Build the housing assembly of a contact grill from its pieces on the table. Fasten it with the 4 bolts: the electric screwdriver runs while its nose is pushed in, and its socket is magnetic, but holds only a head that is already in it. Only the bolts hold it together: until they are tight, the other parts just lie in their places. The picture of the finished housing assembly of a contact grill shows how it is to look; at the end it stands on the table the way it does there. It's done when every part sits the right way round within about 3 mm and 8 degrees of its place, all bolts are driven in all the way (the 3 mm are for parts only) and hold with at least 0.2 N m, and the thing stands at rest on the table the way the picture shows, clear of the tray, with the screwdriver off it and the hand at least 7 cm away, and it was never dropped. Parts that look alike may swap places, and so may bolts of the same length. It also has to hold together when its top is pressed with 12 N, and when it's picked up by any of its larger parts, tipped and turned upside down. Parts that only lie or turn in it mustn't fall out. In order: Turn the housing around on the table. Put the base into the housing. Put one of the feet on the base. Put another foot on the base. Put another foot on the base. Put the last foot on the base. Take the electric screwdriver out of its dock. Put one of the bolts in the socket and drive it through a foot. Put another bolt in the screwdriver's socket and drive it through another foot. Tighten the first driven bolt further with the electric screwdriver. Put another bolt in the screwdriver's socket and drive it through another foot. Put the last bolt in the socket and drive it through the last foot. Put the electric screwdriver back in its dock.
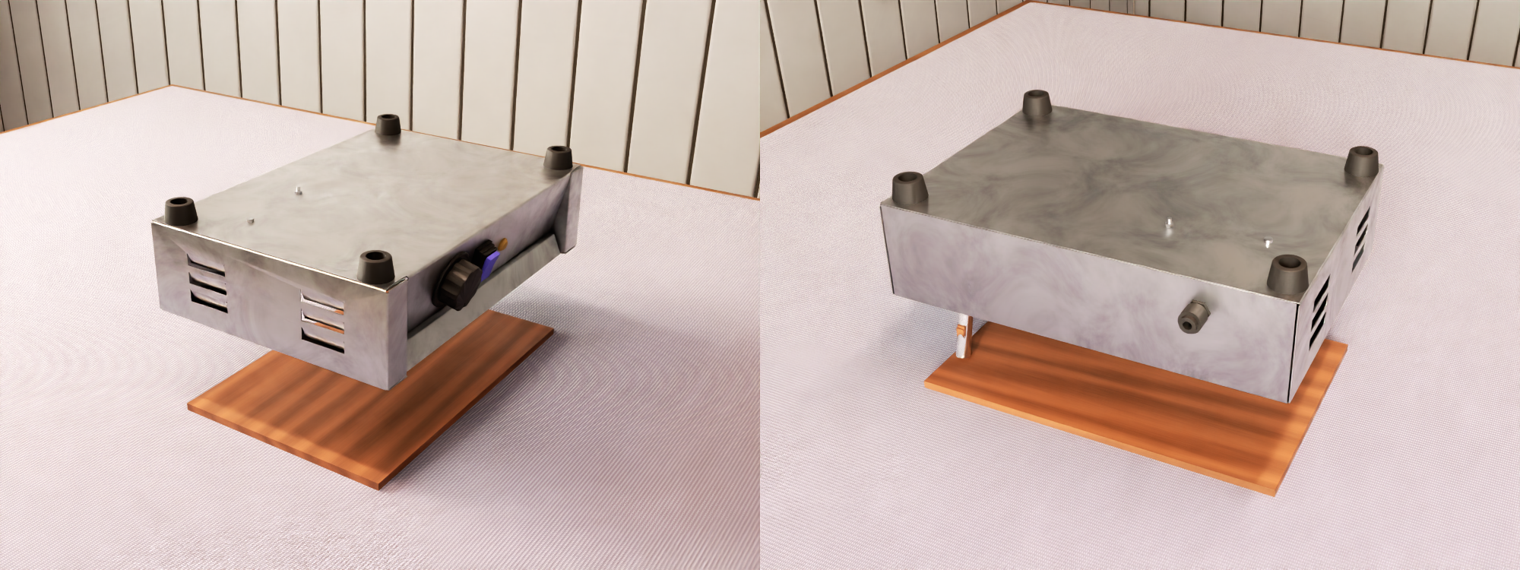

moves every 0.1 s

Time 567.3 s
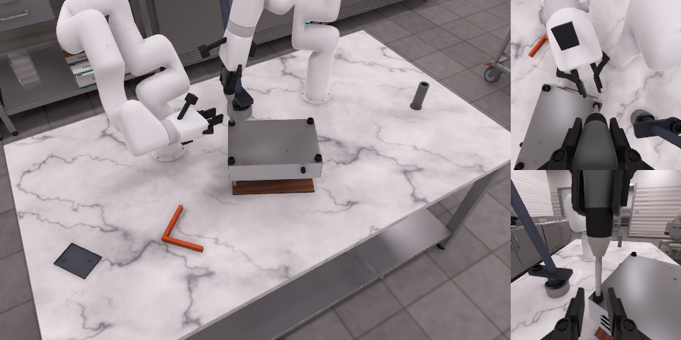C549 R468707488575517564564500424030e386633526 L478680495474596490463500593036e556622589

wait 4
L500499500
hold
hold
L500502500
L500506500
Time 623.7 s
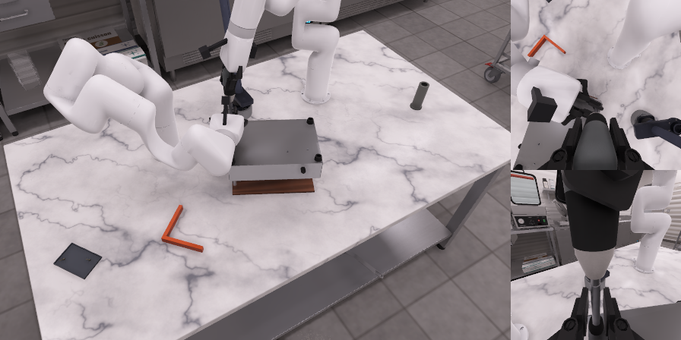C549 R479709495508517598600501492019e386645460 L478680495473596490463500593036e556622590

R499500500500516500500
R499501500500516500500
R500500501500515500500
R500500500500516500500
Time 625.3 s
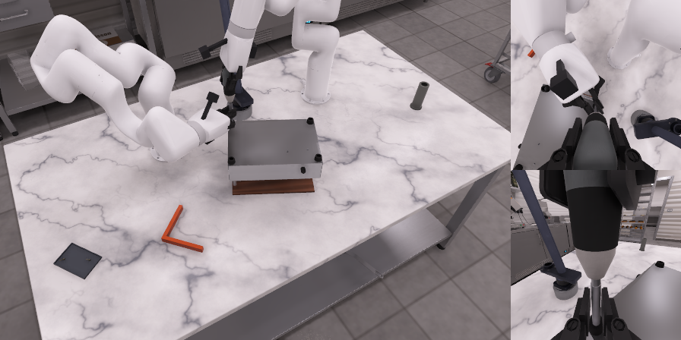C549 R479709496557518580581501442011e363647495 L478680495473596489463500593036e556622590

hold
hold
hold
hold
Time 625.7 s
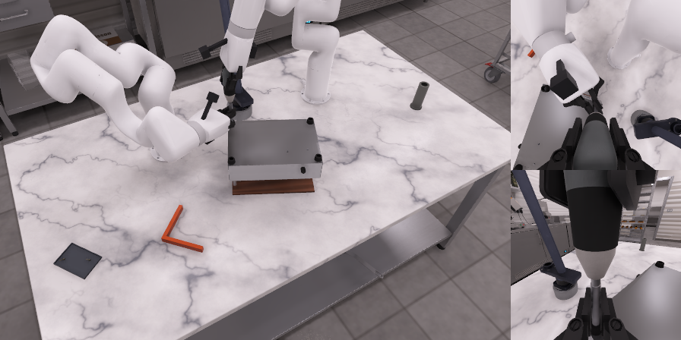C549 R479709496557518580581501442010e363647495 L478680495473596490463500593036e556622590

hold
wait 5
R499500500500498500500
R499500500500493500500
R500500499501488500500
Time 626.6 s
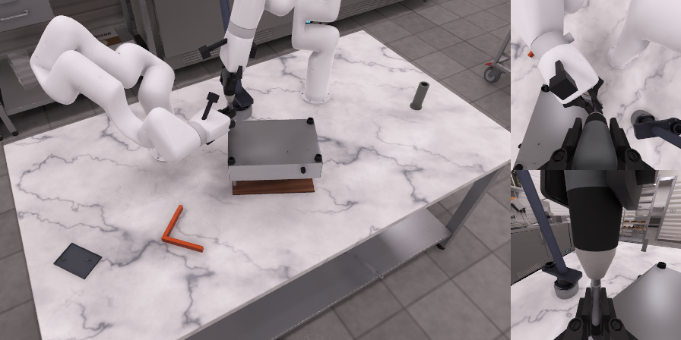C549 R479709496554518582584500445010e365647492 L478680495473596489463500593036e556622590

R500500499501486501500
R500499499500486501500
R500500500500486501500
R500500500500486501500
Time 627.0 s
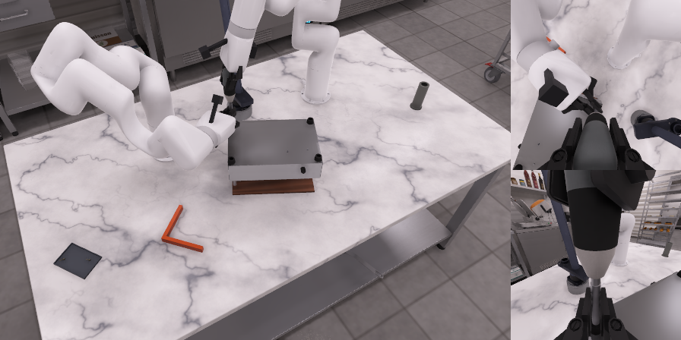C549 R479709495538517591592500461010e373644477 L478680495473596490463500593036e556622590

R501499501500486501500
R501499501500486501500
R501499501500487501500
R501499501500487501500
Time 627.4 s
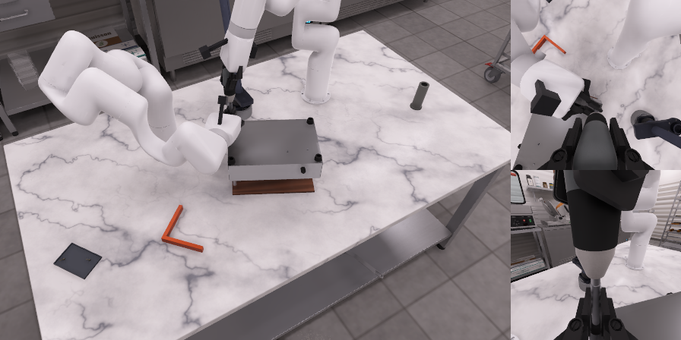C549 R479709495516518597599500483010e383644465 L478680495473596489463500593036e556622590

R500499501500486501500
R500500501501486501500
R500500501501486501500
R500500501500487502500
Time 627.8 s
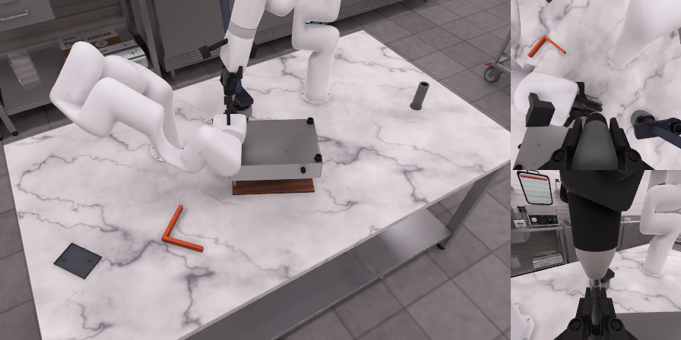C549 R479709495496517598600500505010e392646456 L478680495473596490463500593036e556622590

R500500501500487502500
R500500501500489502500
R500500501500494501500
hold
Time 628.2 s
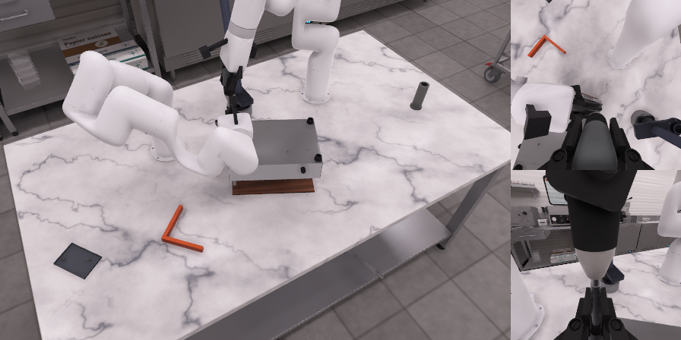C549 R479709495481518597598500519010e399649450 L478680495473596489463500593036e556622590

hold
R500500501500500502500
hold
hold
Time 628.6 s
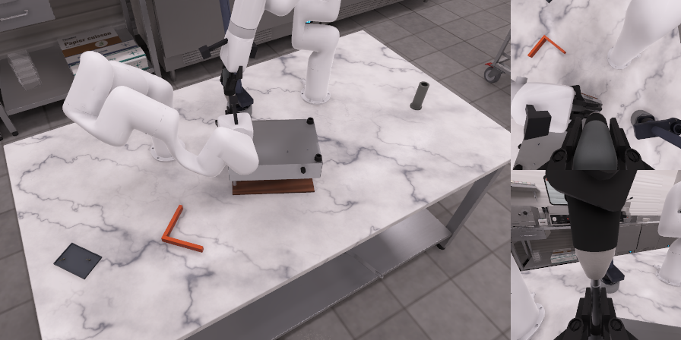C549 R479709495481518597598500519010e399649450 L478680495473596489463500593036e556622590

hold
hold
hold
hold
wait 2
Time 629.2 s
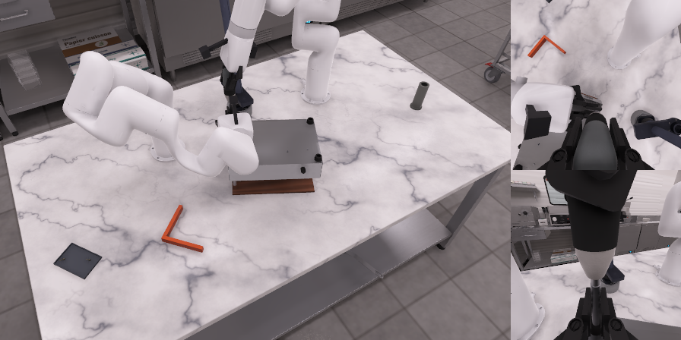C549 R479709495481518597598500519010e399649450 L478680495473596489463500593036e556622590

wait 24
R500500501500500502514
R500500501500500502509
hold
hold
hold
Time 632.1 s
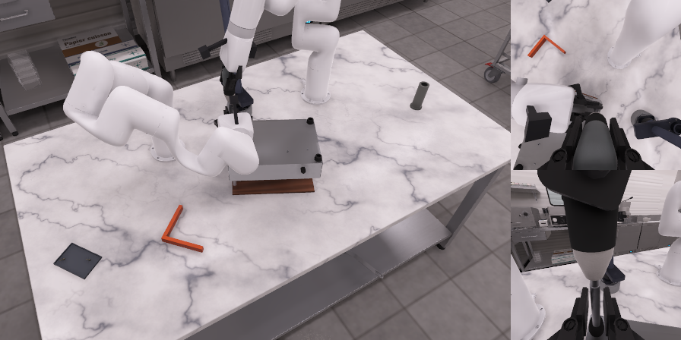C549 R479709496481517597598501520020e400648450 L478680495473596489463500593036e556622590

R500500499500500500500
Re502497502
hold
hold
